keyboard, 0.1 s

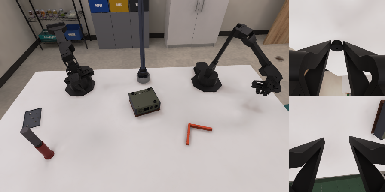R -330 615 661, 24 96 -11, 93 -20 30, 40. L 745 772 774, 17 90 41, -93 0 37, 20. Camera 810, -2 71 70, 100 2 0

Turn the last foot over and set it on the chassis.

R> d19 r3 s3 i5 e4 l4 L> a19 r8 s4 k2 q1 j1 x2
